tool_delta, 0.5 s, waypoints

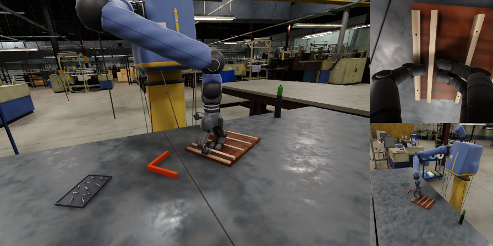R 95 355 673, -1 100 1, 68 0 74, 21, tips 0 -22 158, 15 21 160, -15 21 160. Base. Camera 374, -2 31 95, 100 6 0

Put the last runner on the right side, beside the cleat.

R500500501500500500484t500508500i500490500m500490500
